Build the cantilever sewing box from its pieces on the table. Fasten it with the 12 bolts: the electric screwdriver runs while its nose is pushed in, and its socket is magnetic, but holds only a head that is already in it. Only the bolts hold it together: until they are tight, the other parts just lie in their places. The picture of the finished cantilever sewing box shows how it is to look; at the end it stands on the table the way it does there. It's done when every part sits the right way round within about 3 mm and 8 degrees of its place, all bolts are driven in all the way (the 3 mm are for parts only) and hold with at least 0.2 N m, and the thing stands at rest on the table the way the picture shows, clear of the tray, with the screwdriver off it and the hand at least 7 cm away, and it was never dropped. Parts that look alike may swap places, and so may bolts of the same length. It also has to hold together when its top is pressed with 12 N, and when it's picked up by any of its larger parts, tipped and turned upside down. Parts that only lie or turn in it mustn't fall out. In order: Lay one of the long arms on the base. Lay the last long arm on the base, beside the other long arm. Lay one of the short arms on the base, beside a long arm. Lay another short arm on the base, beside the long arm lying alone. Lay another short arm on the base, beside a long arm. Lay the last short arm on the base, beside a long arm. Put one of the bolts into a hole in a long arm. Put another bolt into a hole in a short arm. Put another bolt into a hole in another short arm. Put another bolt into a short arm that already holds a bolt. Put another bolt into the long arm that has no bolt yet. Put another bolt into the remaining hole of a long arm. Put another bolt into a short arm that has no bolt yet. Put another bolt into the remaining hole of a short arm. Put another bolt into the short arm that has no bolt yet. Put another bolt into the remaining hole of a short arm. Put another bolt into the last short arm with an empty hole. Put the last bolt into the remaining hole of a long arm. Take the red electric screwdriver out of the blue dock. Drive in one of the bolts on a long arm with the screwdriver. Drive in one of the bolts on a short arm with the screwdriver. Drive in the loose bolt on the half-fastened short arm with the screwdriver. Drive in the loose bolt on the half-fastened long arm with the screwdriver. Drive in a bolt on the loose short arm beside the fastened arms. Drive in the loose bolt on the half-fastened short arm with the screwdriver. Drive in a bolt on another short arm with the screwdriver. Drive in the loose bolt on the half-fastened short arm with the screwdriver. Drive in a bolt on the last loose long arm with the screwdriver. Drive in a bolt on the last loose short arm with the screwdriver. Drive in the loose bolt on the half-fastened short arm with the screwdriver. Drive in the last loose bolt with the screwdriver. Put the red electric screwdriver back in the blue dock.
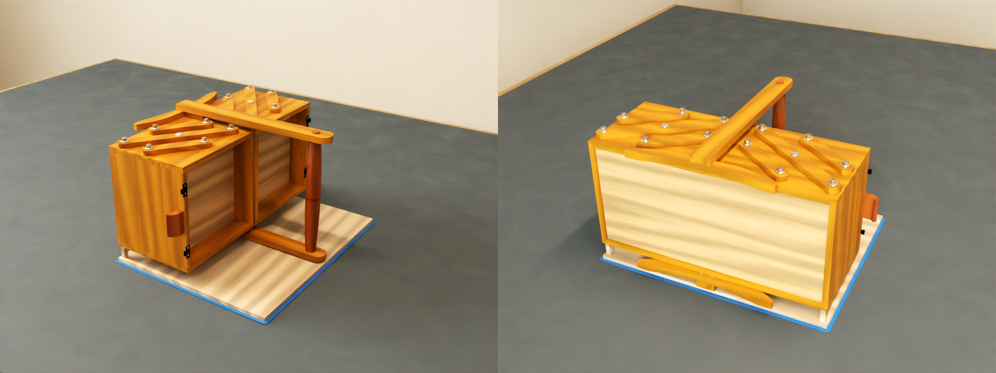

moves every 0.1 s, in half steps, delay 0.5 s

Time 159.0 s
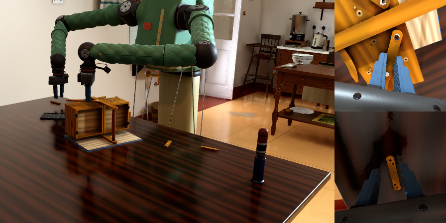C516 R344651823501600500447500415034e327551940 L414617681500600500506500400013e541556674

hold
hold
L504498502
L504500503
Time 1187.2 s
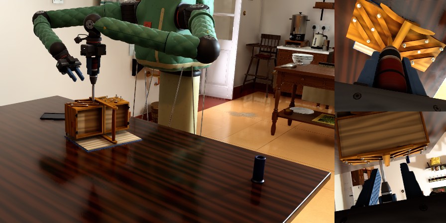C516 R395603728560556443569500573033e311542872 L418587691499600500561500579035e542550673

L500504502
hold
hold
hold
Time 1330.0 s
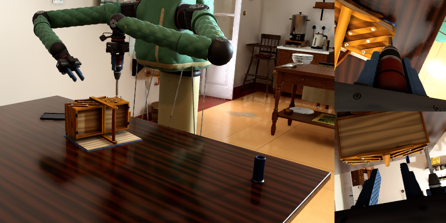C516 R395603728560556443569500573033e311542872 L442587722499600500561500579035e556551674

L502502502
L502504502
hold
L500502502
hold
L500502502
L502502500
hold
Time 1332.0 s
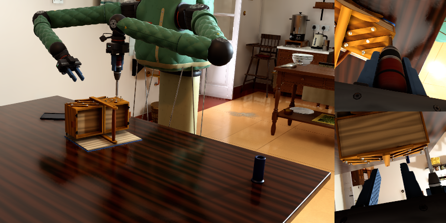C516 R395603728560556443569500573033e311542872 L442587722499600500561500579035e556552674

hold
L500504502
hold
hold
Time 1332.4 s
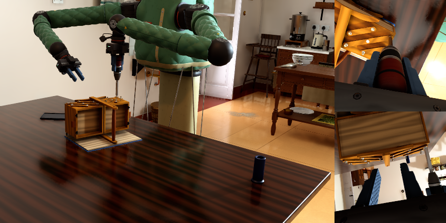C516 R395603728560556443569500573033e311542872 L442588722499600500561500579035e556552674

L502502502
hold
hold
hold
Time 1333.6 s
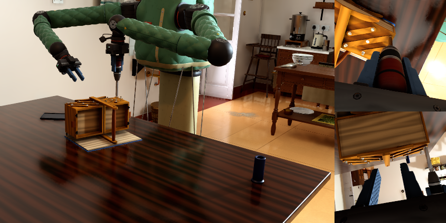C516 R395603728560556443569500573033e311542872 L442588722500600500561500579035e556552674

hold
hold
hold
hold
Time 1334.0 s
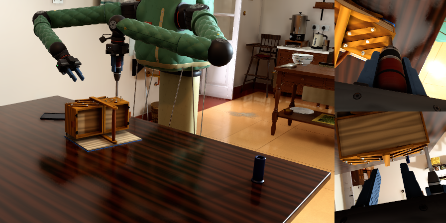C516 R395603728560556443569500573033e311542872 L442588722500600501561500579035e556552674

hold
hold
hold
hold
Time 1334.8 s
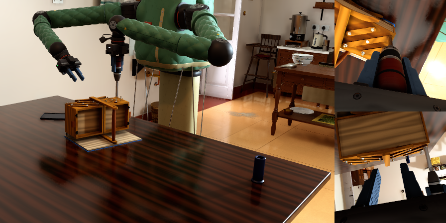C516 R395603728560556443569500573033e311542872 L442589722500600500561500579035e556553674

hold
L502504502
hold
hold
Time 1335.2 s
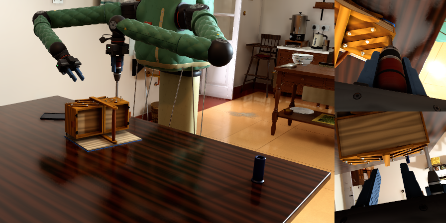C516 R395603728560556443569500573033e311542872 L442589722500600500561500579035e556553674

hold
hold
hold
hold
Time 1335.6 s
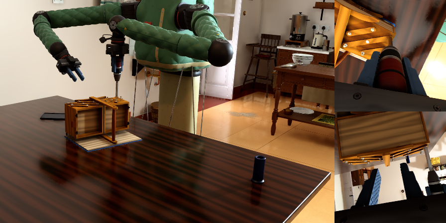C516 R395603728560556443569500573033e311542872 L442589722500600500561500579035e556553674

hold
hold
hold
hold
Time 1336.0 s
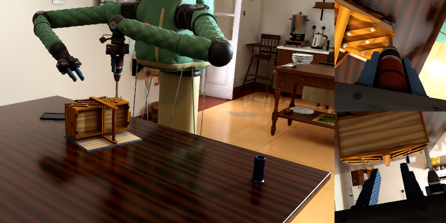C516 R395603728560556443569500573033e311542872 L442589722500600500561500579035e556553674

hold
hold
hold
hold
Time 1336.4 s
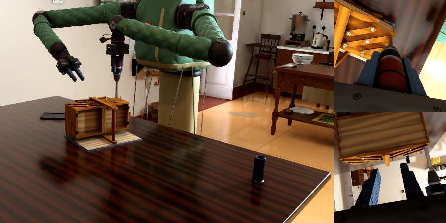C516 R395603728560556443569500573033e311542872 L442589722500600500561500579035e556553674

hold
hold
hold
hold
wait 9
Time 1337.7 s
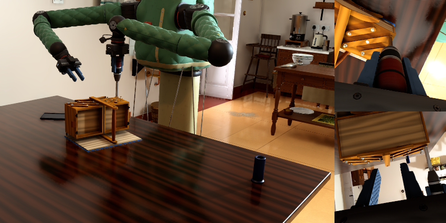C516 R395603728560556443569500573033e311542872 L442589722500600500561500579035e556553674

hold
hold
hold
hold
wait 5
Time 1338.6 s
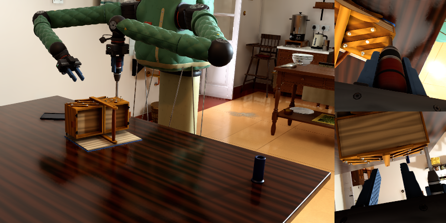C516 R395603728560556443569500573033e311542872 L442589722500600500561500579035e556553674

hold
hold
hold
hold
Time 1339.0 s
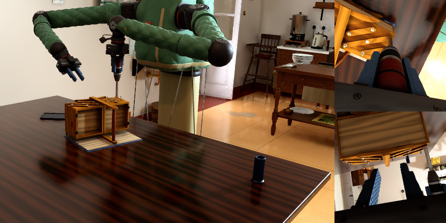C516 R395603728560556443569500573033e311542872 L442589722500600500561500579035e556553674

hold
hold
hold
hold
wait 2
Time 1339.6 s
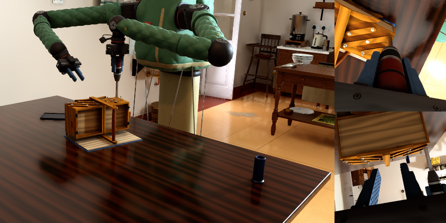C516 R395603728560556443569500573033e311542872 L442589722500600500561500579035e556553674

hold
hold
hold
hold
hold
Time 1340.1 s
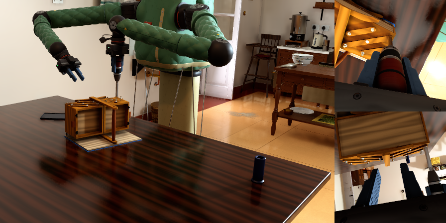C516 R395603728560556443569500573033e311542872 L442589722500600500561500579035e556553674

hold
hold
hold
hold
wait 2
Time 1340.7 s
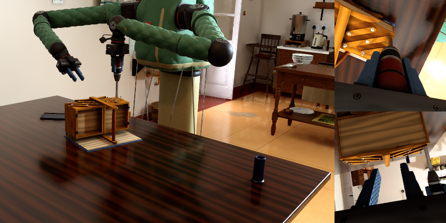C516 R395603728560556443569500573033e311542872 L442589722500600500561500579035e556553674

hold
hold
hold
hold
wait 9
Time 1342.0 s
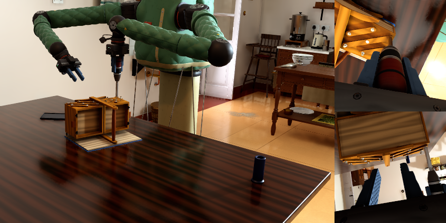C516 R395603728560556443569500573033e311542872 L442589722500600500561500579035e556553674

hold
hold
hold
hold
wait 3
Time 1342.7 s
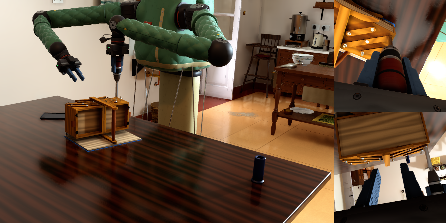C516 R395603728560556443569500573033e311542872 L442589722500600500561500579035e556553674

hold
hold
hold
hold
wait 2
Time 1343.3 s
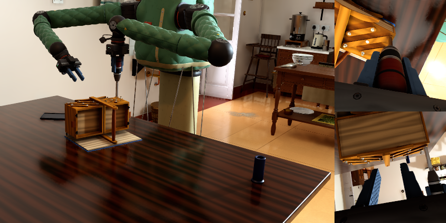C516 R395603728560556443569500573033e311542872 L442589722500600500561500579035e556553674

hold
hold
hold
hold
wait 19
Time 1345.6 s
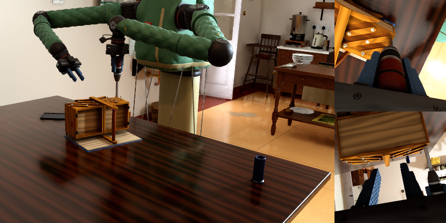C516 R395603728560556443569500573033e311542872 L442589722500600500561500579035e556553674

hold
hold
hold
hold
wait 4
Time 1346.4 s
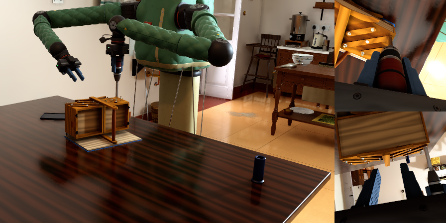C516 R395603728560556443569500573033e311542872 L442589722500600500561500579035e556553674

hold
hold
hold
hold
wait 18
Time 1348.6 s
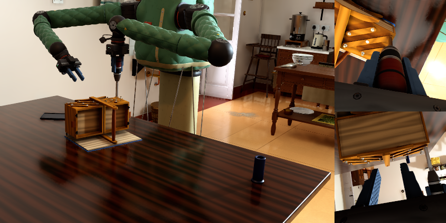C516 R395603728560556443569500573033e311542872 L442589722500600500561500579035e556553674

hold
hold
hold
hold
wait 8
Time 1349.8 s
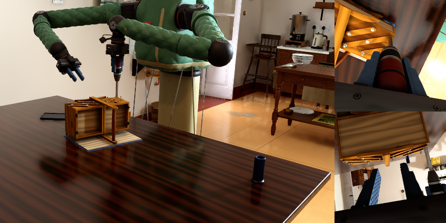C516 R395603728560556443569500573033e311542872 L442589722500600500561500579035e556553674

hold
hold
hold
hold
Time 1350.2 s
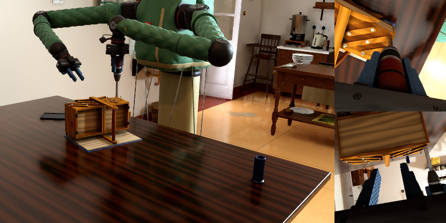C516 R395603728560556443569500573033e311542872 L442589722499600500561500579035e556553674

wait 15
L502502502
L504488502
L506470499
L518464482
L532464464
L538476461
L530488468
L518494482
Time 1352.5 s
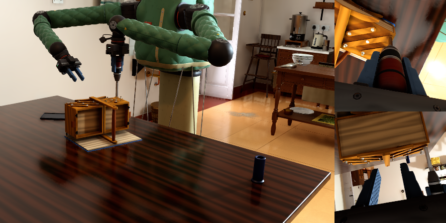C516 R395603728560556443569500573033e311542872 L442588722499600500561500579035e556552674

hold
hold
hold
hold
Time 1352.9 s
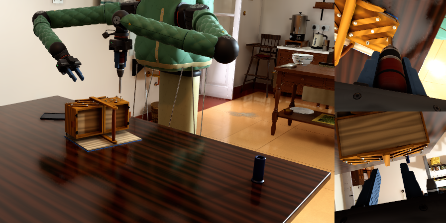C516 R395603728560556443569500573033e311542872 L447582716499600501561500579035e564549674

L502496502
hold
hold
hold
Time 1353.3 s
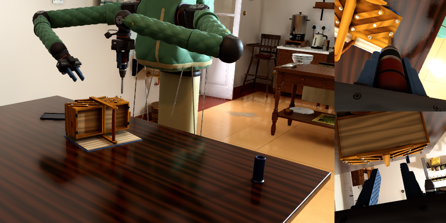C516 R395603728560556443569500573033e311542872 L449582713499600500561500579035e567548675

hold
hold
hold
hold
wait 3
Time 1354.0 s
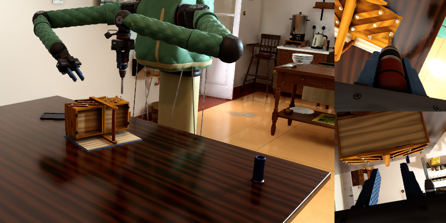C516 R395603728560556443569500573033e311542872 L449582713500600500561500579035e567548675

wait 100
L500496502
L497502504
L493508507
L493508505
L496506502
L502504502
L504502502
L504500502
L502500504e494498499
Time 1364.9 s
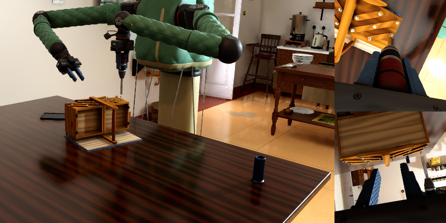C516 R395603728560556443569500573033e311542872 L448584714500600500561500579035e566549675

hold
L501496506
L501498506
L503500506
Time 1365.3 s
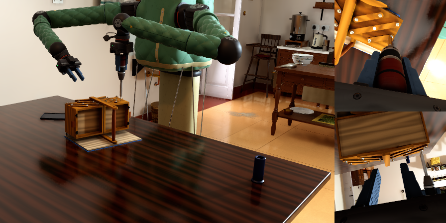C516 R395603728560556443569500573033e311542872 L447586714499600500561500579035e566550675

hold
hold
L502498502
hold
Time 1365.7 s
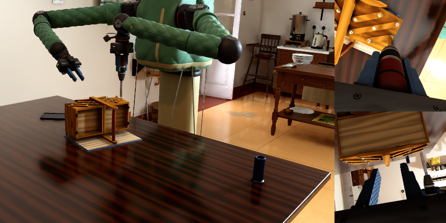C516 R395603728560556443569500573033e311542872 L448586714500600500561500579035e566549675

L502500502
hold
L502502502
hold
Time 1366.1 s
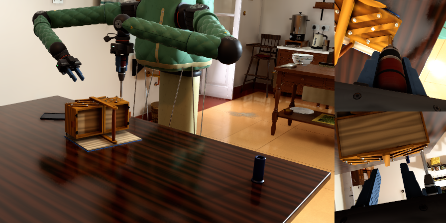C516 R395603728560556443569500573033e311542872 L448587714499600500561500579035e566550675

hold
hold
hold
hold
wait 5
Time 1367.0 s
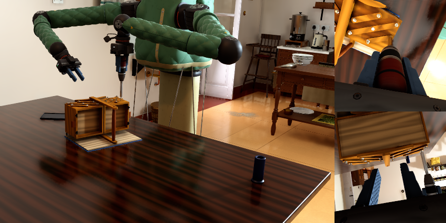C516 R395603728560556443569500573033e311542872 L448587714499600500561500579035e566550675

hold
hold
hold
hold
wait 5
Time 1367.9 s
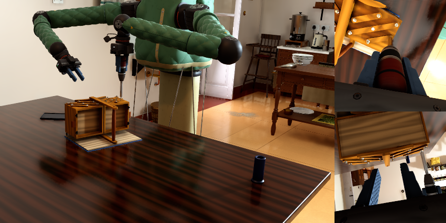C516 R395603728560556443569500573033e311542872 L448587714499600500561500579035e566550675

hold
hold
hold
hold
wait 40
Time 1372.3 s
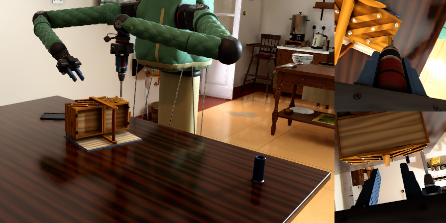C516 R395603728560556443569500573033e311542872 L448587714499600500561500579035e566550675

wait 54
L502502500
hold
L502502500
L504502502
hold
L504502502
L502502502
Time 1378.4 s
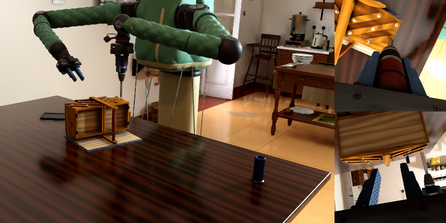C516 R395603728560556443569500573033e311542872 L448587714499600501561500579035e566550675

hold
L500502502
hold
L500502502
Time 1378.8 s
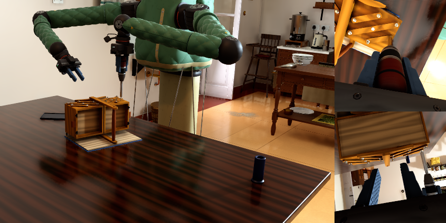C516 R395603728560556443569500573033e311542872 L448587714499600501561500579035e566550675

L500502500
L502502500
hold
L504504502
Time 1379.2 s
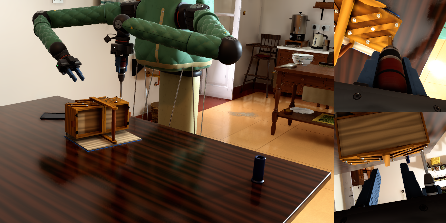C516 R395603728560556443569500573033e311542872 L448587714499600500561500579035e566550675

hold
hold
hold
hold
